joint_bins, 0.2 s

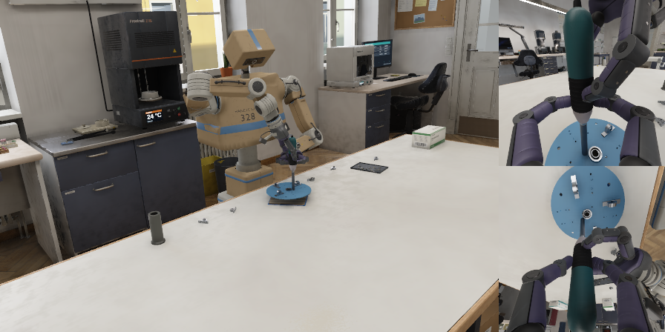R joints 118 32 -109 103 -54 18 7, 446 -131 178, 15 39 -91, -94 34 -1, 24, tips 0 -20 145, 0 21 146. L joints 33 3 -77 93 30 -22 112, 455 -135 152, 74 -68 1, -68 -74 1, 24, tips 0 21 129, 0 -20 130. Torso joints 421. Base. Camera 1533 -1213 643, -74 59 -31, 64 77 -7

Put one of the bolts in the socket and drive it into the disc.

128 128 128 128 128 128 128 18 128 128 128 128 128 128 128 128 128 128 128 128 128 20 128 128 127 128 128 128 128 128 128 128
